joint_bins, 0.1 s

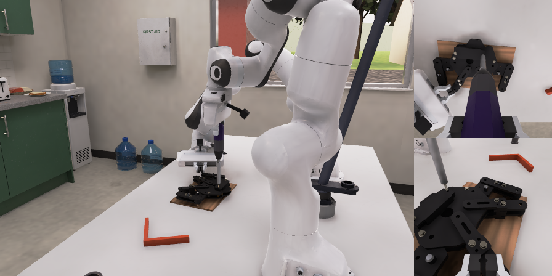R joints -37 50 50 129 46 44 35, 474 -92 64, -32 88 -36, 94 34 0, 5. L joints 29 -12 20 142 4 49 46, 360 16 267, 2 0 -100, 0 100 0, 34. Camera 17 1080 545, 33 -91 -26, -94 -34 -1

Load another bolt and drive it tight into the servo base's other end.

128 128 128 128 128 128 128 23 128 129 128 128 128 127 128 76
